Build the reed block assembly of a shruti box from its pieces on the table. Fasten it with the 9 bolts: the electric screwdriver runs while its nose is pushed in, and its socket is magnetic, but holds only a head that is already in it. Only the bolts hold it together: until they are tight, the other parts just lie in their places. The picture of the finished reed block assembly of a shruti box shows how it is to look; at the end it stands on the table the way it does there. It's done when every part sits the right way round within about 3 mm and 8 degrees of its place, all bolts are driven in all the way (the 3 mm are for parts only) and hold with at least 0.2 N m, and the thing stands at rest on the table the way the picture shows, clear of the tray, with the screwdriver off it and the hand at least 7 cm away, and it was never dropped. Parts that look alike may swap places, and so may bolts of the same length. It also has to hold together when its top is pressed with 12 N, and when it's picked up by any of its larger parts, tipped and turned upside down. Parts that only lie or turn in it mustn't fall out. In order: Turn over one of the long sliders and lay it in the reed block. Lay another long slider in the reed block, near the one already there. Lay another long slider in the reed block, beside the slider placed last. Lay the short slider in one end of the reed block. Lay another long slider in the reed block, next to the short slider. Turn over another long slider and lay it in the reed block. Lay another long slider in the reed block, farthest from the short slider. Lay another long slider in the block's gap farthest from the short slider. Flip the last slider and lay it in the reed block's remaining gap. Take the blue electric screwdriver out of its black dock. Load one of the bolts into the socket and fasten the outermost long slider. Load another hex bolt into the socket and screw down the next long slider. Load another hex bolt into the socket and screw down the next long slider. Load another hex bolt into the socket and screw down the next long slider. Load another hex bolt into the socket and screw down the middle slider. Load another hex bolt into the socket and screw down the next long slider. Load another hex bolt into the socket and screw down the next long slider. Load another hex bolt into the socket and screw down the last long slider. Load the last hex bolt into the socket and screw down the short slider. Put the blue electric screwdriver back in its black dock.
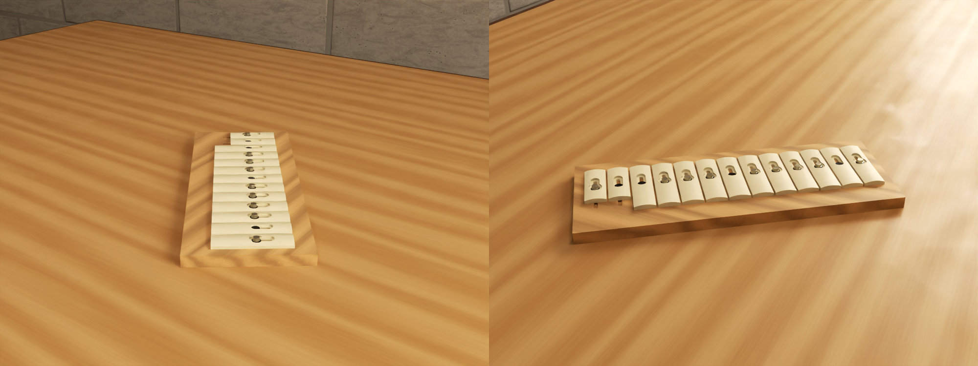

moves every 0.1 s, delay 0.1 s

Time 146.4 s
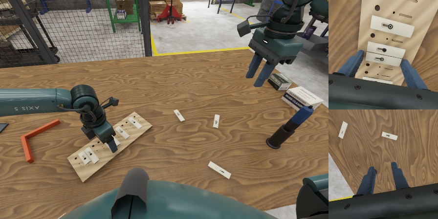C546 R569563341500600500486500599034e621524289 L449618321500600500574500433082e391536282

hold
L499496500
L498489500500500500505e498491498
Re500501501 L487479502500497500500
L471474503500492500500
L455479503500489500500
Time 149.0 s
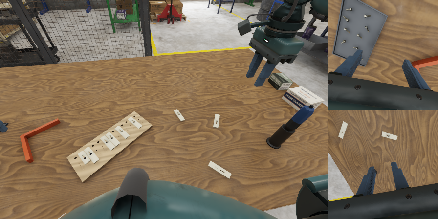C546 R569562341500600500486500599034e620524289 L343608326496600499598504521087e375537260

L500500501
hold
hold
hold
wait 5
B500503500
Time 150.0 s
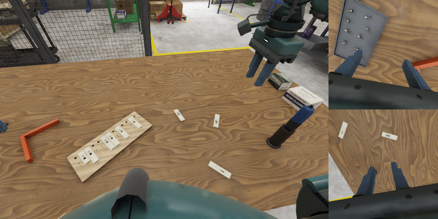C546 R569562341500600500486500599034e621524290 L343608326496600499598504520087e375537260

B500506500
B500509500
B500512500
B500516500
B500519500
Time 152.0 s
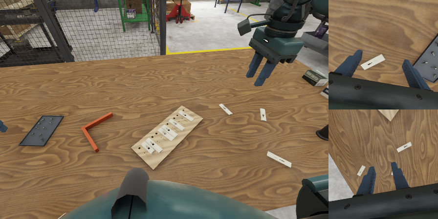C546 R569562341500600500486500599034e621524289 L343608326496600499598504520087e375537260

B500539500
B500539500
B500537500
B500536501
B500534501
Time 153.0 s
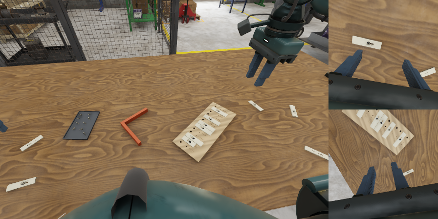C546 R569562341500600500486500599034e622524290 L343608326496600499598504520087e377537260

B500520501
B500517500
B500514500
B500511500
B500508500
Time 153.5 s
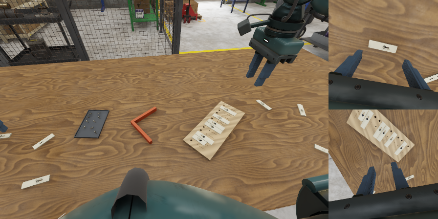C546 R569562341500600500486500599034e621524290 L343608326496600499598504520087e375537260

B500505500
hold
hold
hold
hold
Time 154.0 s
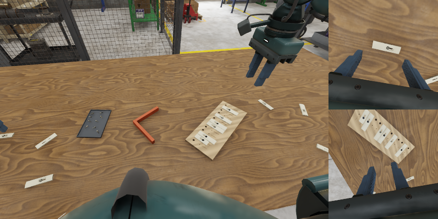C546 R569562341500600500486500599034e621524290 L343608326496600499598504520087e375537260

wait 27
L500501501
L501506504
L501512506
L501516506500501500500
L501517505
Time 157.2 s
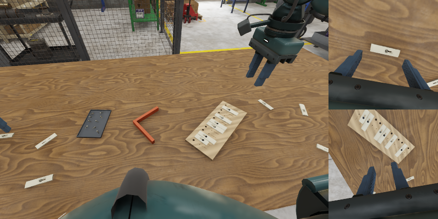C546 R569562341500600500486500599034e621524289 L343612328496600499598504520087e377539263

L500517503
L500514502
L500510501
L500507500
hold
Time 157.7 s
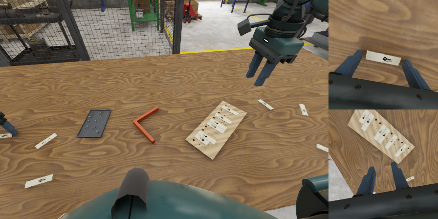C546 R569562341500600500486500599034e621524290 L343619329496600500598504519087e379543266

hold
L500500500500500500482
hold
hold
hold
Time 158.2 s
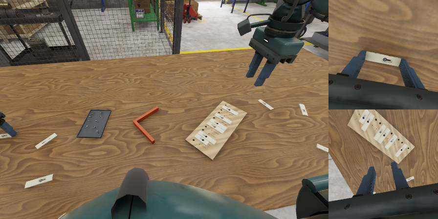C546 R569562341500600500486500599034e621524290 L343619329496600500598504520072e379543266

hold
L500500500500500500496
hold
L501498500
L501494500
L500488500
L500482500
L500484500
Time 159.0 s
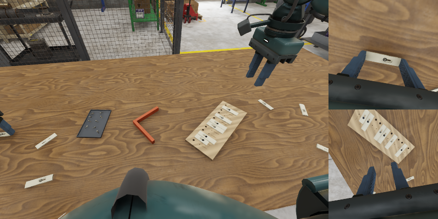C546 R569562341500600500486500599034e621524289 L343615329496600500598504520072e378541264

L500490500
L500496500
hold
hold
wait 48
L502499500500501500500
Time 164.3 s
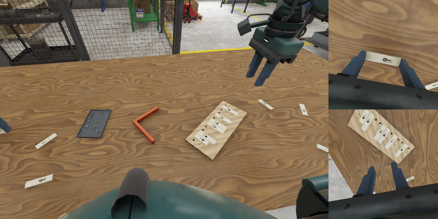C546 R569562341500600500486500599034e621524290 L343612329496600500598504519072e377539264

L511496500500508500500
L523492500499517499500
L534489500498526499500
L542488500499532499500
L546490499499535499500
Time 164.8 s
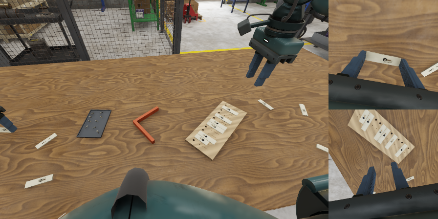C546 R569562341500600500486500599034e621524289 L359607329496600500597504478072e375536258

L548492497499535499500
L548495497498534499500e499493496
L548498497498534499500
L549499498498535499500
L550500499499535499500
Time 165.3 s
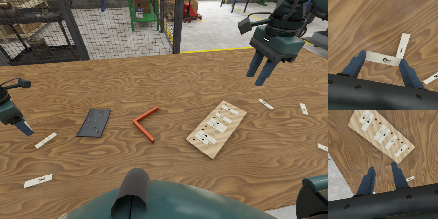C546 R569562341500600500486500599034e620524290 L383605328497600499569502427072e374532256

L549501499499534499500
L549502499499534499500
L548501499499534499500e508496516
L549500499499534499500
L549500499499534499500
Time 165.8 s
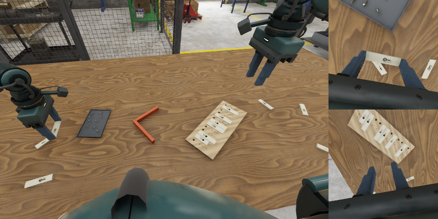C546 R569562342500600500486500599034e621524290 L409606328497600500512500401072e377532263

L548501499499535499500
L548499500499535499500
L549498500499534499500
L548499500499534500500e520497525
L547500499500534499500
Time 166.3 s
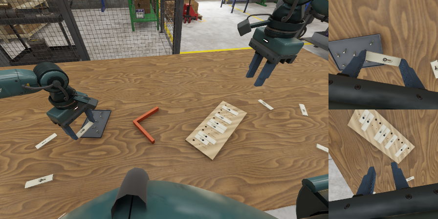C546 R569562341500600500486500599034e621524290 L435605328498600499450498414072e386531275

L548500498500535499500
L549500498499535499500
L548500499499534500500
L548499500500534499500e531498524
L549499499500534499500
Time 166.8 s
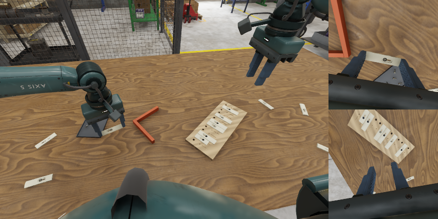C546 R569562341500600500486500599034e620524290 L460605327499600500408498461072e400531288

L549499499500535499500
L549501499500535500500
L549502500500535500500
L548502499500534499500
L546503499500534499500
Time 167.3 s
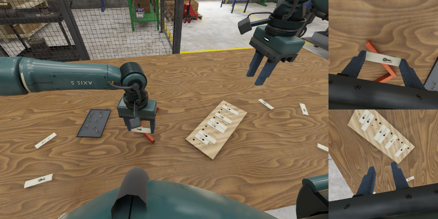C546 R569562341500600500486500599034e620524290 L487605327499600500403499524072e419533299

L546506499500534499500
L545509499500533499500
L533507499500524500500
L519505499500514500500
L507502500
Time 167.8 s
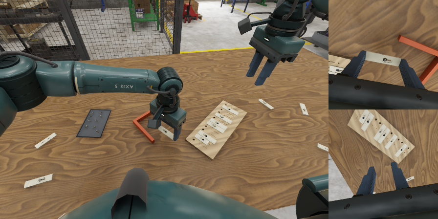C546 R569562341500600500486500599034e620524290 L506608326499600500426500567072e436537303

L502501501
L500500501500500500500
hold
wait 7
B500498500
B500493500
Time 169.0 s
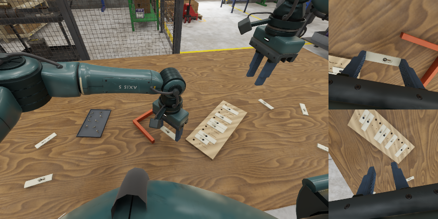C546 R569562341500600500486500599034e621524290 L506609327500600500427500568072e437537303

B500487500
B500481500
B500476500
B500472500
B501469500
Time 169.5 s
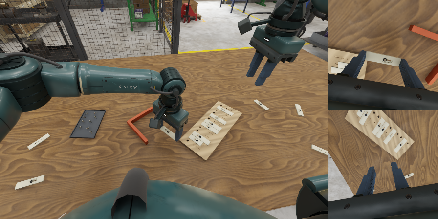C546 R569562341500600500486500599034e621524290 L506609327500600500427500568072e437537303

B501466500
B500464500
B500464500
B500465500
B500466500
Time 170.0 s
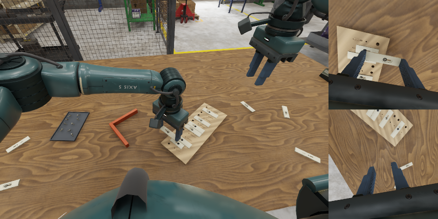C546 R569562341500600500486500599034e622524290 L506609327500600500427500568072e439537303

B500469500
B501473500
B501478500
B500483500
B500489500
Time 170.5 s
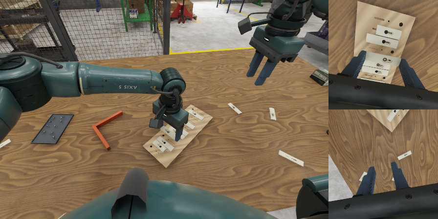C546 R569562341499600500486500599034e621524289 L506609327500600500427500568072e438537303

hold
hold
hold
hold
hold
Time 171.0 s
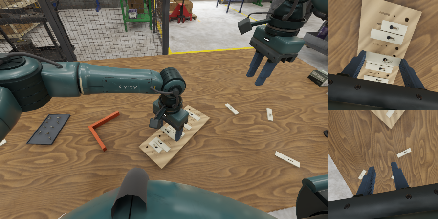C546 R569562341500600500486500599034e621524290 L506609327500600500427500568072e437537303

hold
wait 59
L500502500
L501506499
L502511499
L502514499501500499500
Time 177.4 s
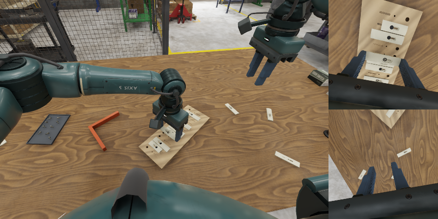C546 R569562341500600500486500599034e620524290 L507610326500600500427500568072e438538303

L501513500
L500510500
L500507500
L500506500
L500504501
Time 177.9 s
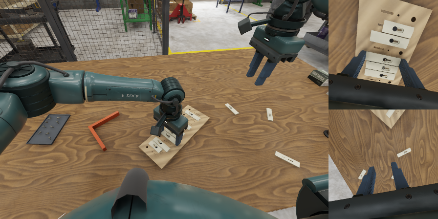C546 R569562341500600500486500599034e620524290 L507616326500600501427500568072e438541303

L501503501
L502503502
L502503503
hold
L499501502
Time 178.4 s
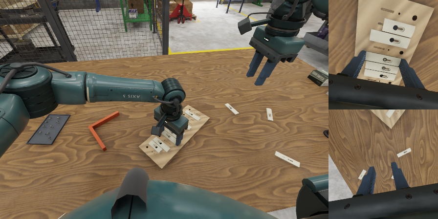C546 R569562341500600500486500599034e620524290 L507616327500600500427500568072e439541303

L498501502
L497501502
hold
L499501501
hold
